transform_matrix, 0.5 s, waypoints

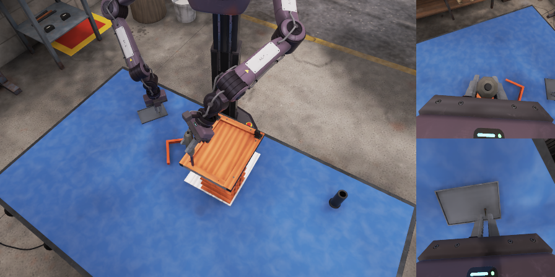R 334 -277 37, 0 1 -100, -56 83 0, 10. L 700 13 340, 38 -46 -81, -77 -64 0, 29. Base. Camera 1208 247 1186, -54 -16 -83, -23 97 -4
right matrix: -0.831 -0.556 0.001 0.334 -0.556 0.831 0.006 -0.277 -0.004 0.004 -1.000 0.037; gripper: 0.010
left matrix: 0.518 -0.766 0.380 0.700 -0.617 -0.642 -0.455 0.013 0.593 0.002 -0.805 0.340; gripper: 0.029
base: 0.000 0.000 0.000

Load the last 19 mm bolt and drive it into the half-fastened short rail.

right matrix: -0.831 -0.556 0.001 0.334 -0.556 0.831 0.006 -0.277 -0.004 0.004 -1.000 0.038
left matrix: 0.517 -0.766 0.381 0.700 -0.617 -0.642 -0.455 0.012 0.593 0.001 -0.805 0.340; gripper: 0.000
